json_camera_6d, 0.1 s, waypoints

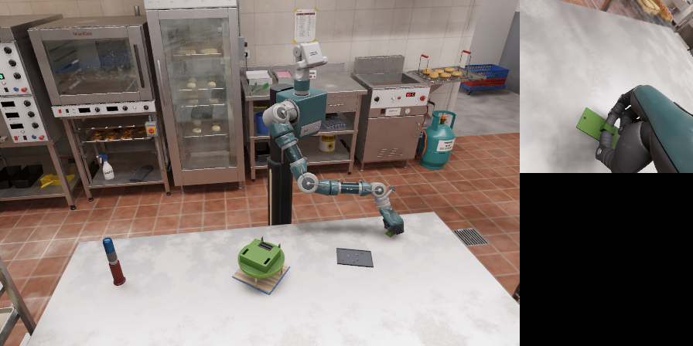R 621 281 1637, 2 87 50, 62 38 -69, 0, tips 18 37 105, 19 57 107, 6 44 64, -10 42 57, -21 41 52. Base. Camera 1069, -2 -87 -50
{"arm": {"position": [0.621, 0.281, 1.637], "rotation": [0.782, -0.325, 0.531, 0.622, 0.376, -0.687], "gripper": 0.000, "thumb": [0.018, 0.037, 0.105], "index": [0.019, 0.057, 0.107], "middle": [0.006, 0.044, 0.064], "ring": [-0.010, 0.042, 0.057], "little": [-0.021, 0.041, 0.052]}, "base": [0.000, 0.000, 0.000]}

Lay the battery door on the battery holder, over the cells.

{"arm": {"position": [0.619, 0.269, 1.629], "rotation": [0.783, -0.321, 0.532, 0.621, 0.380, -0.686], "gripper": 0.000, "thumb": [0.018, 0.039, 0.105], "index": [0.019, 0.055, 0.106], "middle": [0.006, 0.044, 0.064], "ring": [-0.010, 0.041, 0.059], "little": [-0.021, 0.041, 0.052]}, "base": [0.000, 0.000, 0.000]}
